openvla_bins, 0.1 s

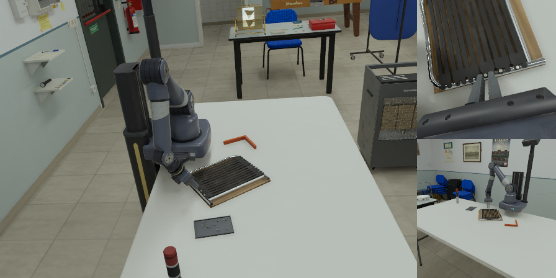R -59 200 1612, 54 58 61, 49 38 -79, 10. Base. Camera 986, -10 -87 -48

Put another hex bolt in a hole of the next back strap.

130 126 122 120 125 123 24 128 128 128
